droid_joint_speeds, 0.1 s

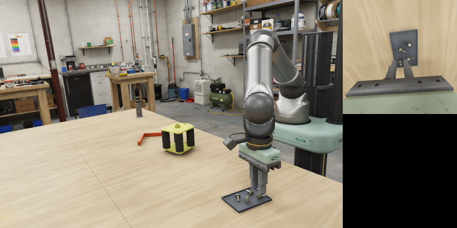R joints -14 52 24 74 -22 58 -131, 602 297 42, 0 0 -100, -13 -99 0, 19. Torso joints 429. Base. Camera 1106 738 426, -48 -85 -24, -86 50 -7

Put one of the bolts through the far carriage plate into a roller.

[0.02, 0.08, 0.00, 0.02, -0.04, -0.10, -0.05, 0.83, 0.000, 0.000, 0.000, 0.00]
